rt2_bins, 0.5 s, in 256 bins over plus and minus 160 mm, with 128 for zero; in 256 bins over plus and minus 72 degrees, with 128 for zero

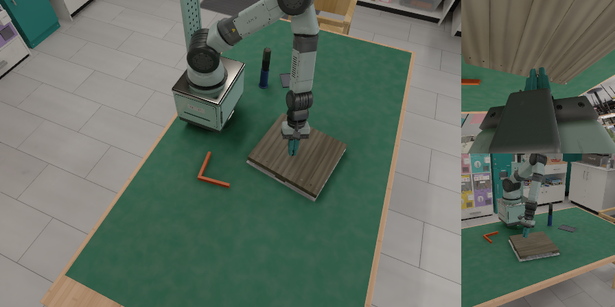R 402 -119 102, 14 -29 -95, 90 43 1, 6. Camera 463 -848 1108, -23 51 -83, 91 41 0

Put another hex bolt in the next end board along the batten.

0 135 98 111 119 124 123 255
